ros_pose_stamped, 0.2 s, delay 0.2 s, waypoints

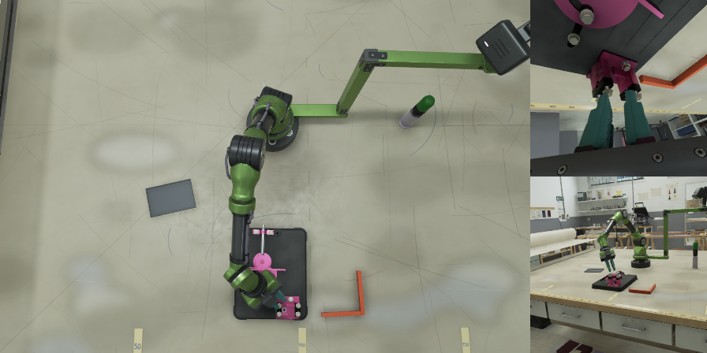R 545 11 121, 36 47 -80, -68 73 12, 19. Camera 417 -34 1364, -18 1 -98, 0 100 1
pose: {position: {x: 0.5451, y: 0.0108, z: 0.1209}, orientation: {x: -0.330, y: 0.890, z: 0.167, w: 0.267}}
gripper: {position: 0.0186}

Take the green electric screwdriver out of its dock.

pose: {position: {x: 0.4729, y: 0.1073, z: 0.1722}, orientation: {x: -0.200, y: 0.939, z: 0.241, w: 0.141}}
gripper: {position: 0.0664}
